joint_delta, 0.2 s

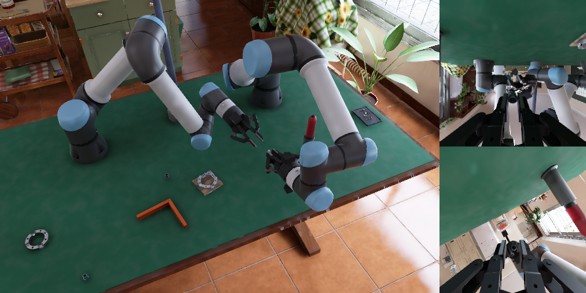R joints 63 46 106 218 131 -133, 399 187 883, 90 31 -31, -13 86 49, 22. L joints 7 49 60 35 83 2, 523 197 907, -96 1 -27, -1 -100 0, 16. Camera 1264 -282 1825, -66 25 -71, 38 92 -4

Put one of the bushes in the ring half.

R500500500501500500500 L501490526514493501493
